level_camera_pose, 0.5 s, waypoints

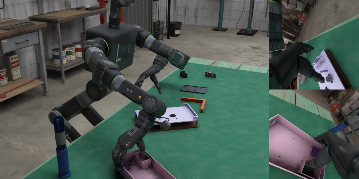R -19 679 998, -1 100 -2, -87 -1 -49, 76, tips 15 4 125, 21 97 127, 4 93 126, -13 93 122, -27 92 108. L 62 597 1469, 7 86 -51, 98 2 17, 96, tips 15 12 123, 21 -105 124, 4 -105 125, -13 -106 122, -28 -101 104. Base. Camera 719, 0 37 93, 100 1 0
R495670499499600498413499451076t500500500i500500500m500500500r500500500l500500500 L515649617507586449598502517096t500500500i500500500m500500500r500500500l500500500 B500500500

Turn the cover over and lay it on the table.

R496667500500600499413500451061t503548489i500480502m501485498r500494500l499502500 L519649617507588453597505524089t500486503i500505501m500503500r500505500
